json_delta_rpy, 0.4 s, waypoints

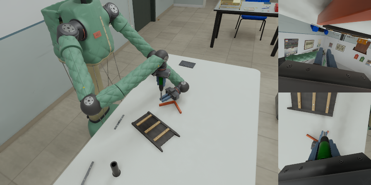R 698 -119 246, 0 0 -100, -100 0 0, 31. L 703 -111 92, -50 -86 -9, 87 -50 -1, 14. Camera 1070 -1028 1011, -40 65 -65, 88 46 -8

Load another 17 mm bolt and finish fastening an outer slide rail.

{"right": {"position": {"x": 0.0, "y": -0.6, "z": 0.7}, "rotation": {"roll": 0.1, "pitch": 0.0, "yaw": 0.0}, "grip": 0.00}, "left": {"position": {"x": 3.6, "y": 6.3, "z": 0.1}, "rotation": {"roll": -0.2, "pitch": 0.0, "yaw": 0.0}}}
